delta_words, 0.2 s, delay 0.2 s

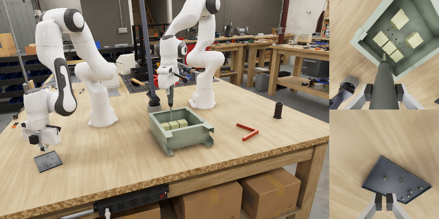R -603 528 897, -3 99 -10, 94 0 -34, 7. L 12 348 1146, 0 100 0, -42 0 -91, 37. Camera 582, -2 37 93, 100 5 0

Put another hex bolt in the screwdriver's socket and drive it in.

R left 1 down 26 near 4 tipaway 0 open 1 L right 2 down 31 near 3 tipaway 0 close 10
